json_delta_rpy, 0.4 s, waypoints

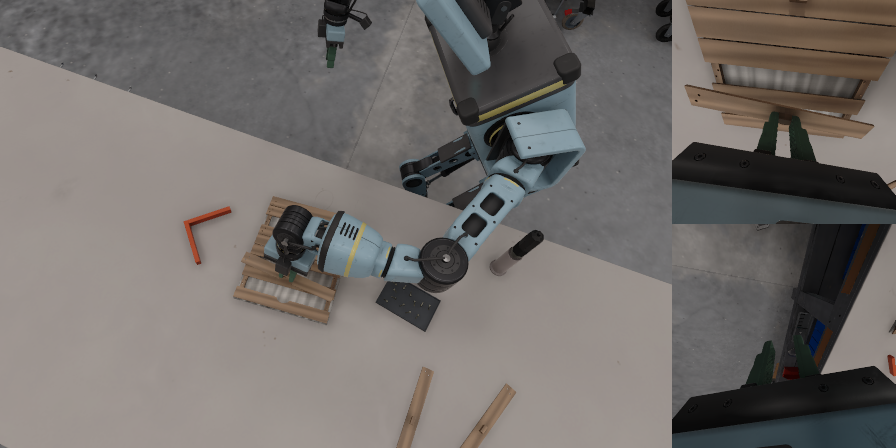R 447 -237 937, 11 13 -99, 8 99 14, 28. L 640 379 841, 14 16 -98, -85 53 -4, 17. Base. Camera 610 707 1811, -10 -42 -90, -99 15 5

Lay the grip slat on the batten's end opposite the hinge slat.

{"right": {"position": {"x": -13.7, "y": -33.3, "z": -9.1}, "rotation": {"roll": -6.9, "pitch": -8.0, "yaw": -6.2}}, "left": {"position": {"x": 12.0, "y": 27.7, "z": -29.6}, "rotation": {"roll": 3.4, "pitch": 0.2, "yaw": 7.8}, "grip": 0.00}, "base": {"forward": -0.1, "left": 0.2, "turn_left": 0.0}}
